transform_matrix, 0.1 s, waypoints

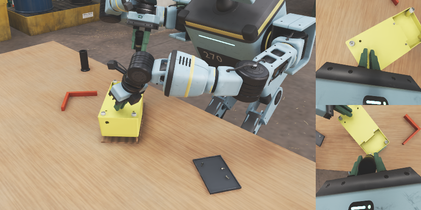R 439 -160 262, 34 9 -94, 26 -97 0, 32. L 629 -51 134, 0 -55 -83, -100 0 0, 8. Base. Camera 1160 668 656, -61 -61 -51, -71 70 0
right matrix: 0.905 0.256 0.340 0.439 0.238 -0.967 0.094 -0.160 0.353 -0.004 -0.936 0.262; gripper: 0.032
left matrix: 0.004 -1.000 0.001 0.629 -0.832 -0.004 -0.554 -0.051 0.554 0.001 -0.832 0.134; gripper: 0.008
base: 0.000 0.000 0.000

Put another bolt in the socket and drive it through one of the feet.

right matrix: 0.907 0.247 0.340 0.439 0.225 -0.969 0.102 -0.159 0.355 -0.016 -0.935 0.262; gripper: 0.000
left matrix: 0.013 -1.000 0.000 0.629 -0.829 -0.011 -0.559 -0.051 0.559 0.007 -0.829 0.134; gripper: 0.009
